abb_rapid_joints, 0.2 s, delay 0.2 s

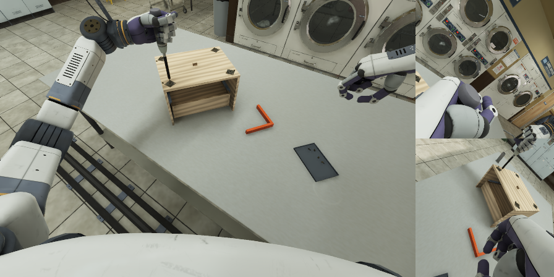R joints 55 64 -24 100 105 -96 -36, 480 -331 293, 0 1 -100, 34 94 1, 2, tips 18 34 106, 18 60 108, 6 43 74, -10 40 66, -21 39 60. L joints 58 37 -32 74 131 -61 24, 629 132 389, -37 -93 0, -93 37 -6, 0, tips 34 -65 101, 20 -40 66, 6 -38 67, -9 -33 63, -22 -32 60. Torso joints 643. Base. Camera 123 6 584, 58 5 -81, 9 -100 0
T_ROB_R: MoveAbsJ [54.9,64.1,-24.3,100.5,105.4,-96.0,-36.2], vmax, fine, tool0;
T_ROB_R: g_MoveTo 2.2;
T_ROB_R: Set_thumb [17.6,34.4,106.3];
T_ROB_R: Set_index [18.4,59.9,107.8];
T_ROB_R: Set_middle [6.4,43.2,73.9];
T_ROB_R: Set_ring [-9.6,40.5,65.8];
T_ROB_R: Set_little [-21.2,39.3,59.8];
T_ROB_L: MoveAbsJ [57.8,36.5,-32.4,74.2,130.8,-60.8,23.8], vmax, fine, tool0;
T_ROB_L: g_MoveTo 0.0;
T_ROB_L: Set_thumb [34.4,-65.4,101.4];
T_ROB_L: Set_index [20.2,-39.5,66.3];
T_ROB_L: Set_middle [6.0,-38.4,66.5];
T_ROB_L: Set_ring [-9.2,-33.4,62.7];
T_ROB_L: Set_little [-21.9,-31.6,60.0];
Set_torso [642.7];
Set_base [0.0,0.0,0.0];

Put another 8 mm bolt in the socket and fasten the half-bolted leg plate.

T_ROB_R: MoveAbsJ [54.8,64.2,-24.2,100.5,105.5,-95.9,-36.1], vmax, fine, tool0;
T_ROB_R: g_MoveTo 2.5;
T_ROB_R: Set_thumb [17.7,34.7,106.2];
T_ROB_R: Set_index [18.4,59.4,107.9];
T_ROB_R: Set_ring [-9.6,40.5,65.9];
T_ROB_R: Set_little [-20.7,39.3,58.9];
T_ROB_L: MoveAbsJ [57.2,36.6,-32.3,74.4,130.6,-60.9,23.2], vmax, fine, tool0;
T_ROB_L: Set_thumb [33.8,-67.5,100.3];
T_ROB_L: Set_index [21.1,-46.5,56.8];
T_ROB_L: Set_middle [5.4,-45.4,56.5];
T_ROB_L: Set_ring [-10.3,-44.2,54.4];
T_ROB_L: Set_little [-22.9,-41.5,48.8];
Set_base [0.0,-0.1,0.0];
